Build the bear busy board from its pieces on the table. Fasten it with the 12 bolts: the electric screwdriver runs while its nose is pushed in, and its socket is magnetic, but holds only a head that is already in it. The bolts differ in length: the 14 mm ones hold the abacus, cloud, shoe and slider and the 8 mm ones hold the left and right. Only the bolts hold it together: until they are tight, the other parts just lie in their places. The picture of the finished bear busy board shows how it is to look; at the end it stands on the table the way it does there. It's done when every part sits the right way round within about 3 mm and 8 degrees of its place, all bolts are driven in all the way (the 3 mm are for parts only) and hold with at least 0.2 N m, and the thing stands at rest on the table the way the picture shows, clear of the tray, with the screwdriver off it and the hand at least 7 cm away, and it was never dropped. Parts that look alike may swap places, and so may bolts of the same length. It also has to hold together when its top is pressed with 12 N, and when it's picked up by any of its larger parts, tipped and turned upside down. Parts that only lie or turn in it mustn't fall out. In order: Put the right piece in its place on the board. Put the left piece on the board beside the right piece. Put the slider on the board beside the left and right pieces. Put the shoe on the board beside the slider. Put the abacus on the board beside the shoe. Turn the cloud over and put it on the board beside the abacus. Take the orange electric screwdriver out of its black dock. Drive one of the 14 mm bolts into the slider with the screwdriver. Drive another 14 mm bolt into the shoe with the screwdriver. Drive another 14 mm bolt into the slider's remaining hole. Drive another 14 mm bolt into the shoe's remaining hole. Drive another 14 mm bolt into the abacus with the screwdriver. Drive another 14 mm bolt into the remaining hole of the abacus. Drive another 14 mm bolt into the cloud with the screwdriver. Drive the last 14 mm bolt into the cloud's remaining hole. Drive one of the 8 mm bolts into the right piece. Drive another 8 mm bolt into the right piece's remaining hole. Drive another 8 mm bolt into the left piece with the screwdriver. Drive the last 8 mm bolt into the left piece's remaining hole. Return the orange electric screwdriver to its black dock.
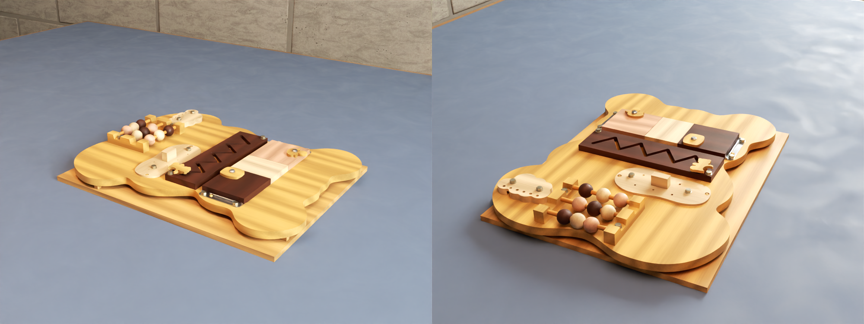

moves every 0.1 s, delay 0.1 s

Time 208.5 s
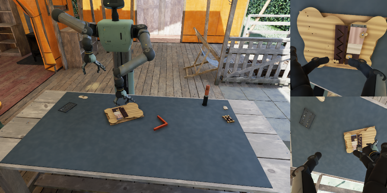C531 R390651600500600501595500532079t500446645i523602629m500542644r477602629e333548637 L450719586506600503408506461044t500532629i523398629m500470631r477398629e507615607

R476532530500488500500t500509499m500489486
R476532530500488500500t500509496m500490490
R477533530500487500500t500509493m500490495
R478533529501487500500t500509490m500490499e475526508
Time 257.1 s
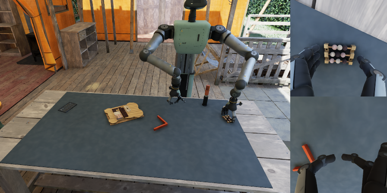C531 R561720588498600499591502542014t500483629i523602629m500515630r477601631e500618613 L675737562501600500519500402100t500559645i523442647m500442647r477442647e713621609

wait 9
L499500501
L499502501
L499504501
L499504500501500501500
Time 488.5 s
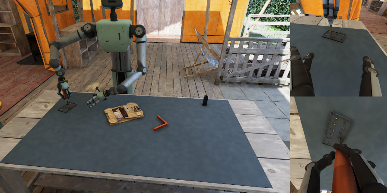C531 R320712607499599489600502505027t500485643i523496645m500530646r477500646e293617678 L377722614410542510511500599126t500576645i523398630m500426647r477398629e492669657

R502499500500486500500
R504499498500477500500
R506499497500470500500
R506499495499466500500
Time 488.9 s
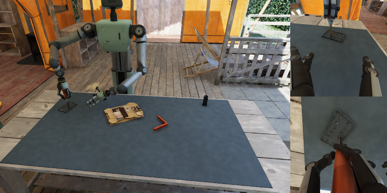C531 R322712606502599490593502537027t500485643i523496645m500530646r477500646e293616677 L377722614410542510511500599126t500576645i523398630m500426647r477398629e492669657

R505499494499464500500
R503499494500462500500
R502499493500462500500r500497498
R500499493500463500500
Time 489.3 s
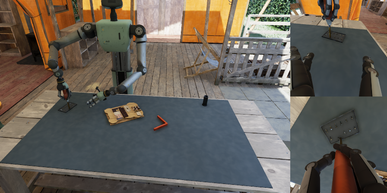C531 R323712603508599493559501581027t500485643i523496645m500530646r477499646e294616674 L377722614410542510511500599126t500576645i523398630m500426647r477398629e492669657

R500499493499463500500
R500499493499462500500r500498499
R501500495500462501500
R501500495500463501500e508496482
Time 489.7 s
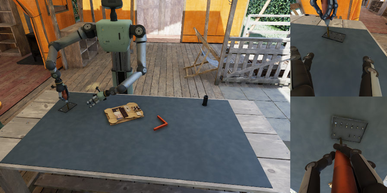C531 R323712600511599498505501600027t500485643i523496645m500530646r477499645e297616668 L377722614410542510511500599126t500576645i523398630m500426647r477398629e492669657

R501499495499463500500
R501499495499463500500
R502499495500464500500
R502499493500470500500
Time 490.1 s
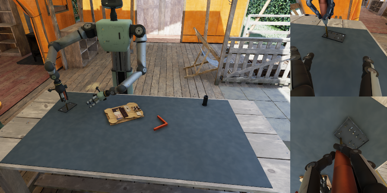C531 R323712598511599504452501587027t500485643i523496646m500530646r477499645e300614661 L377722614410542510511500599126t500576645i523398630m500426647r477398629e492669657

R502499492499479500500
R503499491
R505499492499500500500i500501500
R505498495499505500500
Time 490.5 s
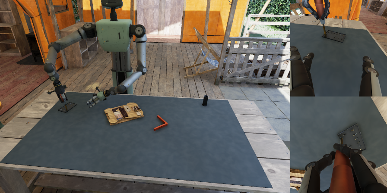C531 R323712594510599506437501578027t500486643i523496645m500530646r477499645e303614656 L377722614410542510511500599126t500576645i523398630m500426647r477398629e492669657

R506498497499506500500t500523488
R505499499499505500500i500502501
R504499500499504500500
hold
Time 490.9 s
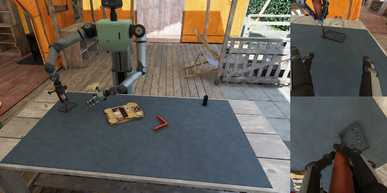C531 R325712593509599505443501582028t500485643i523495645m500530646r477499645e303615656 L377722614410542510511500599126t500576645i523398630m500426647r477398629e492669657

hold
hold
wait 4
Rt500523487
R502498501499498499500
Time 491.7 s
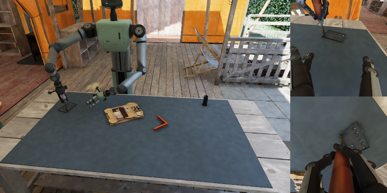C531 R325712593509599505443501582028t500485643i523496645m500531646r477499645e303615656 L377722614410542510511500599126t500576645i523398630m500426647r477398629e492669657

R502498501499495499500
R501498501500491499500
R501496502500486499500
R502494502499486499500e499492496
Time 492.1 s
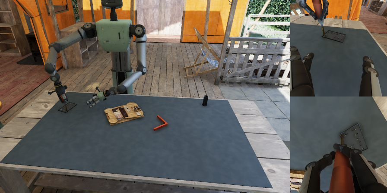C531 R325712593508599507432501574027t500485643i523496645m500530646r477499645e304614655 L377722614410542510511500599126t500576645i523398630m500426647r477398629e492669657

R501492503499489499500
R499489506499493499500e496490500
R500487509500496499500
R501489508e496491501
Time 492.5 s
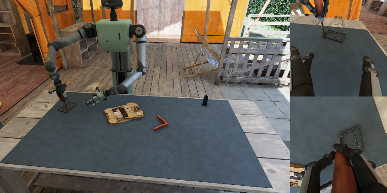C531 R325708595509599507424502565027t500486643i523496645m500530646r477500645e301610656 L377722614410542510511500599126t500576645i523398630m500426647r477398629e492669657

R502493506
R502494502
hold
hold
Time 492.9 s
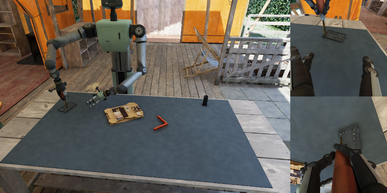C531 R325707596509599507424502565027t500486643i523496645m500530646r477500645e300608657 L377722614410542510511500599126t500576645i523398630m500426647r477398629e492669657

hold
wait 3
R501498501500500501500
hold
hold
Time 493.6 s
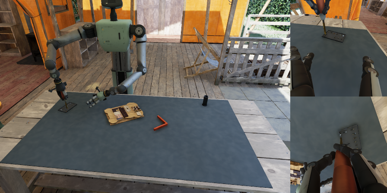C531 R325707596508599507424502565027t500486643i523496645m500530646r477500646e300608656 L377722614410542510511500599126t500576645i523398630m500426647r477398629e492669657

hold
Rr500498500
hold
Rr500498499
hold
hold
hold
hold
hold
Rt500523488
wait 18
R501498502500501500500
R502497503499507500500
R502496504498514501500
R501495506497524502500
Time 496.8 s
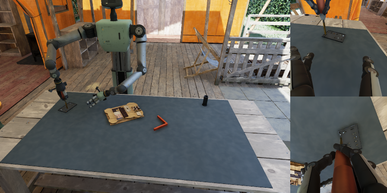C531 R325707597509599506429502570027t500486643i523496645m500530646r477500645e299608659 L377722614410542510511500599126t500576645i523398630m500426647r477398629e492669657

R501494509496533502500
R502494512495541501500e487497523
R503494513494546500500
R503495513494548498500
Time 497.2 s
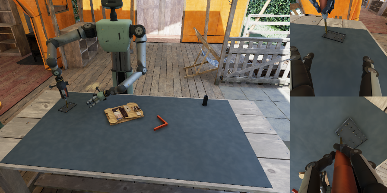C531 R325705600507600495476507597027t500486643i523496645m500530646r477500645e293607669 L377722614410542510511500599126t500576645i523398630m500426647r477398629e492669657

R502496512494547496500
R501497511493548494500
R501498512493547493500
R502498512493544492500
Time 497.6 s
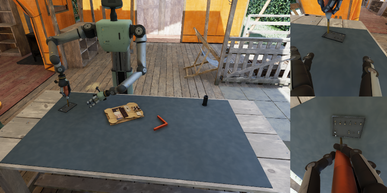C531 R325704605504598480546516587027t500486643i523496645m500530646r477500645e289607681 L377722614410542510511500599126t500576645i523398630m500426647r477398629e492669657

R503498512492543491500
R502500512492544489500
R502501512492545487500
R503501513491545485500i500501501
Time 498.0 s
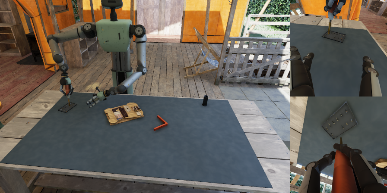C531 R326705609501594467592512536027t500486643i523496645m500530646r477500645e287605691 L377722614410542510511500599126t500576645i523398630m500426647r477398629e492669657

R503502513490544483500
R502503513490543482500
R502504512490542481500
R503505512490541480500
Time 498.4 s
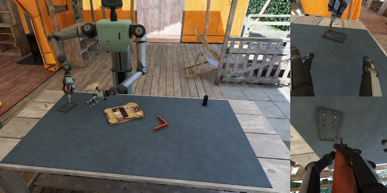C531 R326707614497589454595487470027t500486643i523496646m500530646r477500645e286602699 L377722614410542510511500599126t500576645i523398630m500426647r477398629e492669657

R503505511490538479500
R503505511489538477500
R502505512488539475500
R503507513488538474500
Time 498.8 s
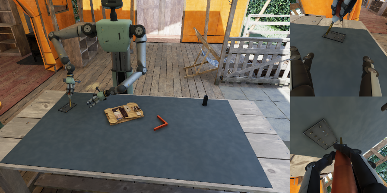C531 R327709618495582443553453429027t500486643i523496646m500530646r477500645e286602703 L377722614410542510511500599126t500576645i523398630m500426647r477398629e492669657

R502508513487537473500i500500499
R502508511487535473500e503514499
R502508510488533472500
R502507509487532470500i500501501
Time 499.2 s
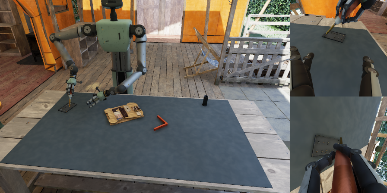C531 R328713623492573432486432428027t500486643i523496645m500530646r477500645e287608704 L377722614410542510511500599126t500576645i523398630m500426647r477398629e492669657

R502510513486532468500
R502511513485532467500
R503513513486531466500
R503513512486528466500r500499500
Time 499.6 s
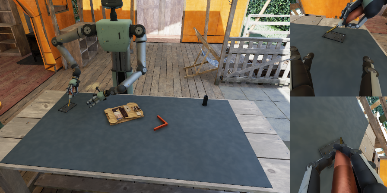C531 R328719628490562422426443465027t500486643i523496646m500530646r477500645e291619705 L377722614410542510511500599126t500576645i523398630m500426647r477398629e492669657

R503513510486525468500
R502513508489520474500e511526501
R501512506492514481500t500522488r500498499
R500508503496507490500
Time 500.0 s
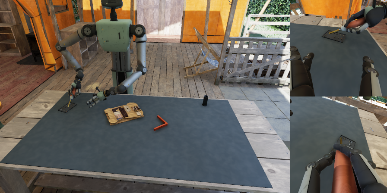C531 R329725631487552416402479502027t500486643i523496646m500530646r477500646e295630706 L377722614410542510511500599126t500576645i523398630m500426647r477398629e492670657

R500505502499503497500
R501502501
R501500501500500500500
R501498501500500500500
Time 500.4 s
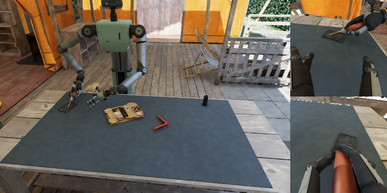C531 R328727632486551415401485507027t500486643i523496646m500530646r477500645e296632707 L377722614410542510511500599126t500576645i523398630m500426647r477398629e492670657

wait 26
Rt500522489
Ri500499500
hold
hold
hold
hold
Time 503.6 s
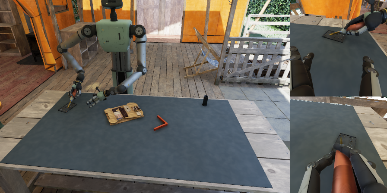C531 R328727632486551415401485507027t500486643i523496646m500530646r477500645e296632707 L377722614410542510511500599126t500576645i523398630m500426647r477398629e492670657

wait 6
R501499500
R501499498
R501499495
R501501493
R501503491
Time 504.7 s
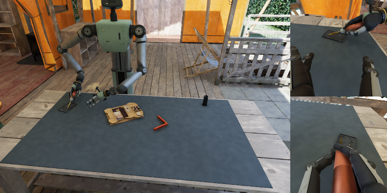C531 R328728629486551415401485507027t500486643i523496646m500530646r477500645e297632706 L377722614410542510511500599126t500576645i523398630m500426647r477398629e492670657

R501504492r500499500
R502505494
R502505496
R501503497r500498499
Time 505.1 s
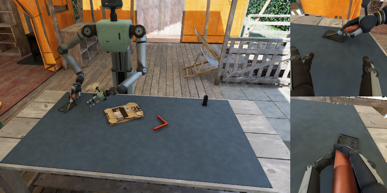C531 R328731626486551415401485507027t500486643i523496646m500530646r477500646e298635705 L377722614410542510511500599126t500576645i523398630m500426647r477398629e492670657

R501501497
R502500497i500500499
R503499497
R503499497
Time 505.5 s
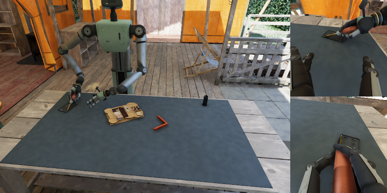C531 R329732624486550415401485507027t500486643i523495645m500530646r477500646e298636704 L377722614410542510511500599126t500576645i523398630m500426647r477398629e492670657

R502499498
R501499499i500501501
hold
hold
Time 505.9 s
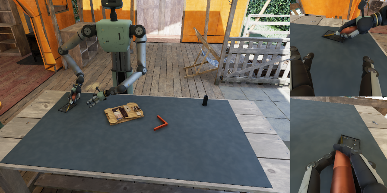C531 R329732623486551415401485508027t500486643i523496645m500530646r477500646e299636704 L377722614410542510511500599126t500576645i523398630m500426647r477398629e492670657

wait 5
R501499500
hold
hold
R501499499
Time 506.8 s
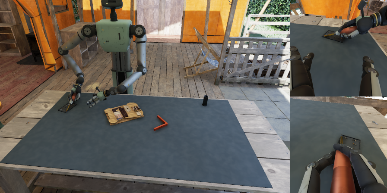C531 R329732623486550415401485508027t500486643i523496645m500530646r477500646e299636704 L377722614410542510511500599126t500576645i523398630m500426647r477398629e492670657

hold
hold
R501499500502498505500
R501499500503494512500
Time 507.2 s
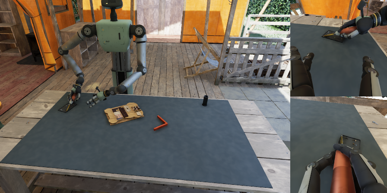C531 R329732623486551415402484507027t500486643i523496645m500530646r477500646e299636703 L377722614410542510511500599126t500576645i523398630m500426647r477398629e492670657

R501500500503492516500
R501500500503492516500
R501500500503492517500
R501500501503492517500
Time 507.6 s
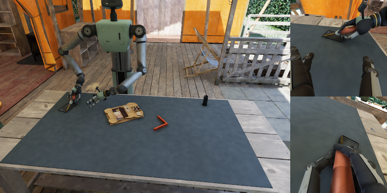C531 R328732623483551416408462496027t500486643i523496645m500530646r477499645e300638703 L377722614410542510511500599126t500576645i523398630m500426647r477398629e492670657

R500500501503492517500
R500500500503492516500
R500500500503492516500
R500500500503492516500
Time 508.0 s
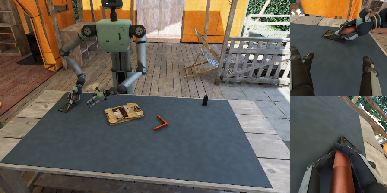C531 R328733623480549415422440484027t500485643i523496645m500530646r477499645e301639702 L377722614410542510511500599126t500576645i523398630m500426647r477398629e492670657

R500500500504492517500
R500500500503493517500
R500500500503492516500
R500500500504492516500
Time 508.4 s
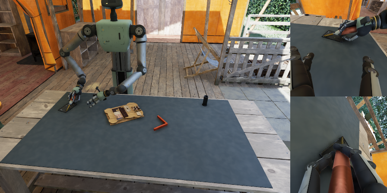C531 R328733623477547415442423473027t500485644i523496645m500530646r477499645e302641702 L377722614410542510511500599126t500576645i523398630m500426647r477398629e492670657

R499499500503492517500
R500500500503493516500
R500500500502497506500
R501499500499503493500
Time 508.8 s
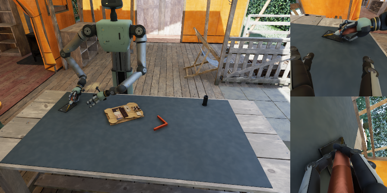C531 R327733624475546415464414465027t500485644i523496645m500530646r477499645e303643701 L377722614410542510511500599126t500576645i523398630m500426647r477398629e492670657

R502498499498506485500
R502498499498507483500
R501498499498508482500r500501500
R502498499498508482500
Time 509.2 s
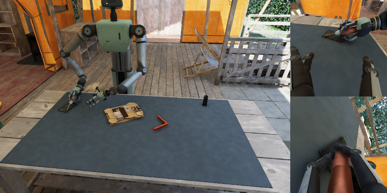C531 R327733623477547415444422472027t500485644i523495645m500530646r477499645e302641703 L377722614410542510511500599126t500576645i523398630m500426647r477398629e492670657

R502498499498508483500
R502498499497507483500
R501498499497507482500
R501498499498508482500
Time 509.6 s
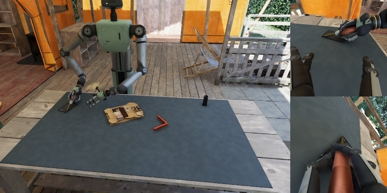C531 R328733623480549415423438483027t500485644i523495645m500530646r477499645e301640704 L377722614410542510511500599126t500576645i523398630m500426647r477398629e492670657

R501498499498508483500
R502498499498507483500
R501498499497507482500
R501498499497508482500
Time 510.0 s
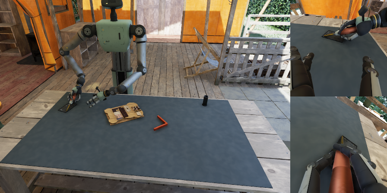C531 R329732623482550415409459495027t500485644i523495645m500530646r477499645e300638705 L377722614410542510511500599126t500576645i523398630m500426647r477398629e492670657

R501497499498508483500
R501497499498507483500r500499500
R501498499498505487500
hold
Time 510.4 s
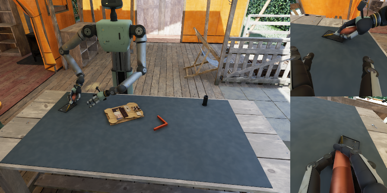C531 R329732623485551415402482506027t500485644i523495645m500530646r477500645e299637706 L377722614410542510511500599126t500576645i523398630m500426647r477398629e492670657

hold
hold
hold
hold
Re534521584
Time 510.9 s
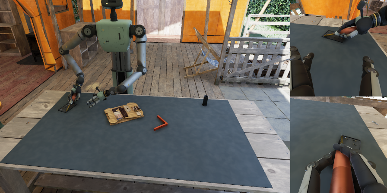C531 R329732623486550415401485508027t500485644i523495645m500530646r477499646e299637707 L377722614410542510511500599126t500576645i523398630m500426647r477398629e492670657

hold
Rm500467489r500501500
Ri500499500
Rt500522488
